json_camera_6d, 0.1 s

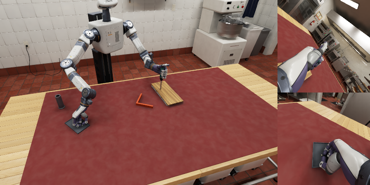R -376 222 1109, 19 93 32, -89 30 -35, 0, tips 18 37 105, 19 57 106, 6 44 73, -10 41 65, -21 39 58. L 174 -139 1246, -10 57 -81, -99 -1 11, 0, tips 66 -94 79, 22 -45 77, 5 -42 77, -11 -41 76, -29 -48 78. Base. Camera 833, 0 -81 -59
{"right": {"position": [-0.376, 0.222, 1.109], "rotation": [0.418, 0.216, -0.882, -0.888, 0.302, -0.347], "gripper": 0.000, "thumb": [0.018, 0.037, 0.105], "index": [0.019, 0.057, 0.106], "middle": [0.006, 0.044, 0.073], "ring": [-0.010, 0.041, 0.065], "little": [-0.021, 0.039, 0.058]}, "left": {"position": [0.174, -0.139, 1.246], "rotation": [-0.049, -0.818, -0.573, -0.994, -0.015, 0.106], "gripper": 0.000, "thumb": [0.066, -0.094, 0.079], "index": [0.022, -0.045, 0.077], "middle": [0.005, -0.042, 0.077], "ring": [-0.011, -0.041, 0.076], "little": [-0.029, -0.048, 0.078]}, "base": [0.000, 0.000, 0.000]}

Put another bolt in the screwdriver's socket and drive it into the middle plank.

{"right": {"position": [-0.375, 0.225, 1.112], "rotation": [0.419, 0.219, -0.881, -0.887, 0.304, -0.346], "gripper": 0.001, "thumb": [0.018, 0.039, 0.105], "index": [0.019, 0.055, 0.106], "middle": [0.006, 0.044, 0.070], "ring": [-0.010, 0.040, 0.062], "little": [-0.020, 0.040, 0.056]}, "left": {"position": [0.174, -0.137, 1.248], "rotation": [-0.043, -0.817, -0.575, -0.995, -0.018, 0.101], "gripper": 0.000, "thumb": [0.064, -0.096, 0.080], "index": [0.022, -0.046, 0.074], "middle": [0.005, -0.043, 0.073], "ring": [-0.011, -0.041, 0.072], "little": [-0.029, -0.048, 0.077]}, "base": [0.000, 0.000, 0.000]}
